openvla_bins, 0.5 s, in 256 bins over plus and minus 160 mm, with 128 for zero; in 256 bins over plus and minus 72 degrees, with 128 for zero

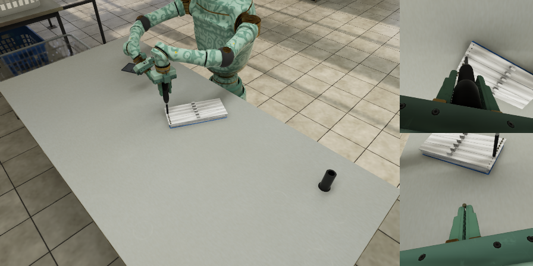R -249 -289 1544, 57 80 19, -60 56 -57, 2. L -168 -200 1356, 0 72 69, 87 -35 36, 34. Base. Camera 965, -1 -72 -70

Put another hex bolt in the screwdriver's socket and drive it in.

128 128 128 128 128 128 0 128 123 123 128 124 125 57 128 128 128
